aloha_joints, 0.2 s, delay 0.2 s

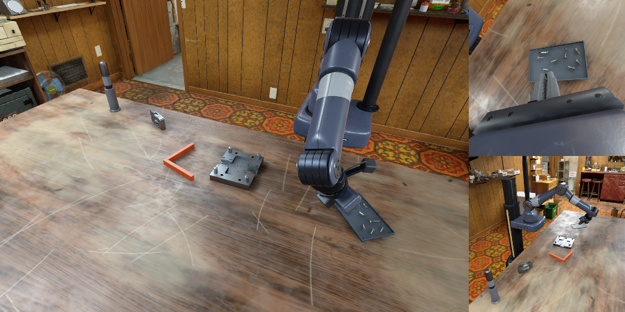R joints -4 66 49 25 97 -139, 555 128 818, -53 38 -76, 64 76 -6, 6. Torso joints 430. Base. Camera 1113 52 1318, -74 -32 -60, -41 91 2
[-0.068, 1.157, 0.856, 0.437, 1.694, -2.424, 0.05, 0.430, 0.000, 0.000, 0.000]

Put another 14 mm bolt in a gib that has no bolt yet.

[0.005, 0.971, 1.080, 0.326, 1.497, -2.274, 0.00, 0.430, 0.000, 0.000, 0.000]
